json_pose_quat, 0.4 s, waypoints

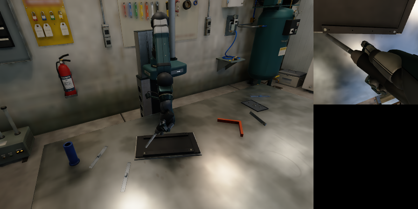R 705 -317 179, 62 -73 -28, 24 51 -82, 0, tips 67 96 77, 22 33 74, 5 34 71. Base. Camera 1212 -543 600, -81 35 -47, 42 91 -5
{"arm": {"position": [0.705, -0.317, 0.179], "rotation": [0.350, -0.065, 0.796, -0.489], "gripper": 0.000, "thumb": [0.067, 0.096, 0.077], "index": [0.022, 0.033, 0.074], "middle": [0.005, 0.034, 0.071]}, "base": [0.000, 0.000, 0.000]}

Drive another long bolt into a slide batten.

{"arm": {"position": [0.760, -0.175, 0.185], "rotation": [0.402, -0.088, 0.801, -0.435], "thumb": [0.064, 0.096, 0.079], "index": [0.021, 0.035, 0.065], "middle": [0.005, 0.037, 0.061]}}
